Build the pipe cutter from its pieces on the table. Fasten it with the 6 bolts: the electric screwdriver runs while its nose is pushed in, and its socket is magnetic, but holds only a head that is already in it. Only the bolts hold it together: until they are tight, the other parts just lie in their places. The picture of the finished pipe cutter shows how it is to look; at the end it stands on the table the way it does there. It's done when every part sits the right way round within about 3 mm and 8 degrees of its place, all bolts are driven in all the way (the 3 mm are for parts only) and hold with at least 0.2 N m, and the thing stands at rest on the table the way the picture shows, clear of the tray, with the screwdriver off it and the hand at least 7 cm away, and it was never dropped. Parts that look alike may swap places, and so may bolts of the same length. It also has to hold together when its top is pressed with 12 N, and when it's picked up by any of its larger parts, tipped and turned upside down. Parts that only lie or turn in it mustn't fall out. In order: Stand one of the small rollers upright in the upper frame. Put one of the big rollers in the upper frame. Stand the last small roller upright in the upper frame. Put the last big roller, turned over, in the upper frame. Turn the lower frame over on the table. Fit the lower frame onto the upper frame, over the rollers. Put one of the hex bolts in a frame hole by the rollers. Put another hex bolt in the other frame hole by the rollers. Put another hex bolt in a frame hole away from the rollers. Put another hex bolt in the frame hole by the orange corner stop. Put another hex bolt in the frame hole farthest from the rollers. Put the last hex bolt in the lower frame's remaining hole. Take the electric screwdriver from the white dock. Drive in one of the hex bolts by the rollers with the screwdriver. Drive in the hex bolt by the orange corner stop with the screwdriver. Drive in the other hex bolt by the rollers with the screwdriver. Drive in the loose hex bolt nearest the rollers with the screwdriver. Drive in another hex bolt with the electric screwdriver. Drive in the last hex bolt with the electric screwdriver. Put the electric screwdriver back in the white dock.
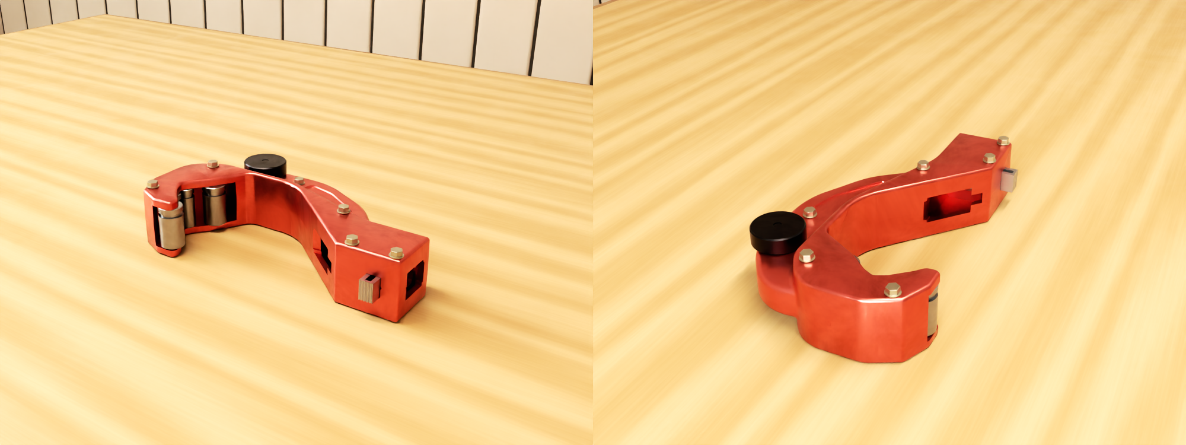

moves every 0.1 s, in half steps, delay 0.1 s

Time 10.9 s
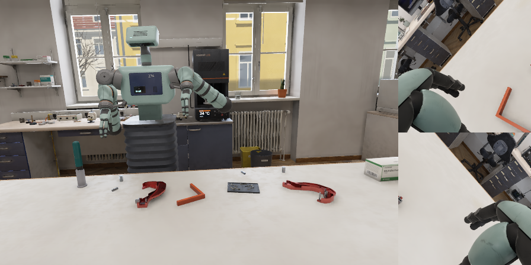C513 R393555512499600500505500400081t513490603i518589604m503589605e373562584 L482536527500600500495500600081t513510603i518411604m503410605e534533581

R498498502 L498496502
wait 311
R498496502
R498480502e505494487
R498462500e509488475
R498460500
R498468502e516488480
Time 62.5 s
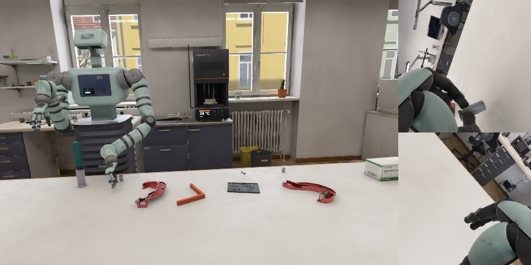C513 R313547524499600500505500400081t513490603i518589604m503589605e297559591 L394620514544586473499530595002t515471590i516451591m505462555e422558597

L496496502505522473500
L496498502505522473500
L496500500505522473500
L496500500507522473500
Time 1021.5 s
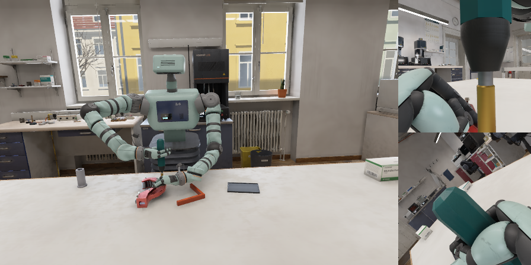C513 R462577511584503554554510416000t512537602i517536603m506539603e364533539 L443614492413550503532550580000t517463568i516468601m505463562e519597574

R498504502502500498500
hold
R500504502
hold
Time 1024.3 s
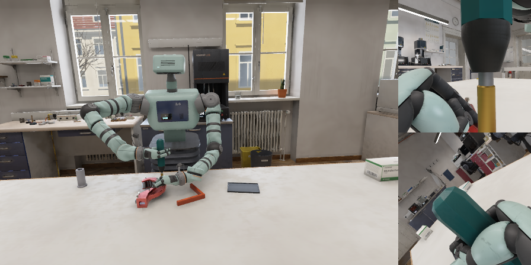C513 R462577511584503554554510416000t512537602i517536603m506539603e363533539 L443614492413550503532550580000t517463568i516468601m505463562e519597574

hold
Li499500500
Li499499500
hold
hold
Li499499501
hold
hold
hold
Li499499500
hold
Li499498500
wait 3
Li499499501
hold
Li499500500
Li500501499
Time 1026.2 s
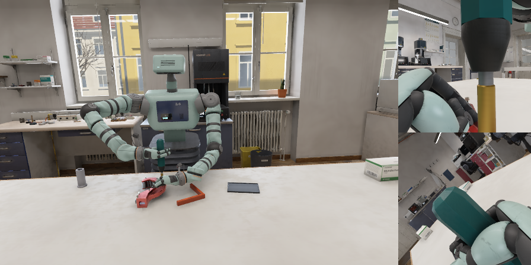C513 R462577511584503554554510416000t512537602i517536603m506539603e363533539 L443614492413550503532550580000t517463568i516466601m505463562e519597574

Li500502499
hold
hold
Li500502499
Li500503499
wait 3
Li500502499
hold
Li500501499
hold
Li500500499
hold
Li500501500
Li500501500
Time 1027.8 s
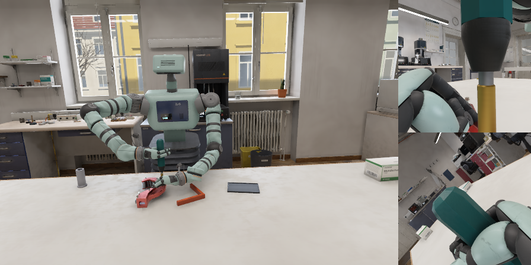C513 R462577511584503554554510416000t512537602i517536603m506539603e363533539 L443614492413550503532550580000t517463568i516466601m505463562e519597574

hold
Li500502499
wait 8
Li500501499
hold
hold
hold
Li500502499
Li500503499
hold
hold
Li501503498
hold
hold
Li500502499
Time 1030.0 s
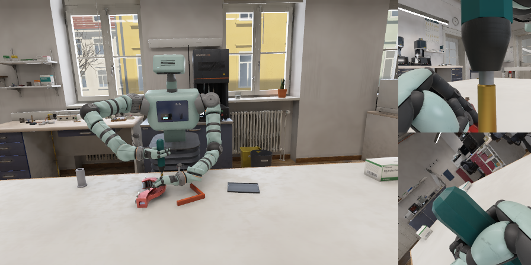C513 R462577511584503554554510416000t512537602i517536603m506539603e363533539 L443614492413550503532550580000t517463568i517468601m505463562e519597574

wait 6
Li499501500
hold
hold
R500496500 Li501503499
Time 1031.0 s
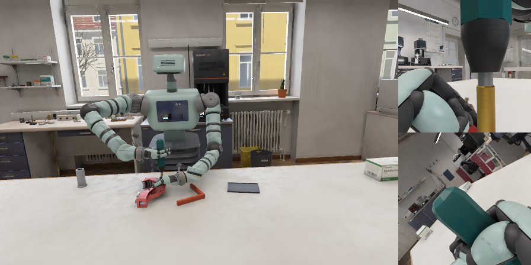C513 R462577511584503554554510416000t512537602i517536603m506539603e363533539 L443614492413550503532550580000t517463568i516468601m505463562e519597574

R500484498
R500472498 Li501503498
R500462500 Li500501499
R493458509
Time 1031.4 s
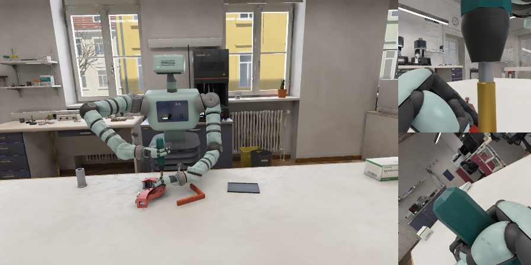C513 R462574510584502554554510416000t512537602i517536603m506539603e363531539 L443614492413550503532550580000t517464568i516467602m505463562e519597574

R484458518 Li499500500
R465472530 Li498499500
R448490542
R437498549500498502500
